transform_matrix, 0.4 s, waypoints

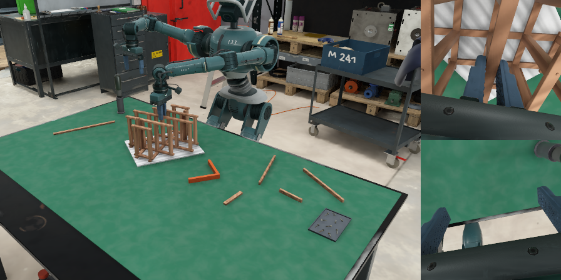R 442 -340 287, 0 0 -100, 0 -100 0, 110. L 588 23 164, -1 0 -100, 97 24 -1, 14. Base. Camera 1642 1201 821, -69 -58 -44, -65 76 1
right matrix: 1.000 -0.004 0.005 0.442 -0.004 -1.000 -0.001 -0.340 0.005 0.001 -1.000 0.287; gripper: 0.110
left matrix: -0.241 0.970 -0.008 0.588 0.970 0.242 0.001 0.023 0.002 -0.007 -1.000 0.164; gripper: 0.014
base: 0.000 0.000 0.000

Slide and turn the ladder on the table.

right matrix: 1.000 -0.003 0.007 0.441 -0.003 -1.000 -0.003 -0.340 0.007 0.003 -1.000 0.287
left matrix: 0.194 0.981 -0.004 0.533 0.981 -0.194 -0.001 0.024 -0.002 -0.004 -1.000 0.173; gripper: 0.000
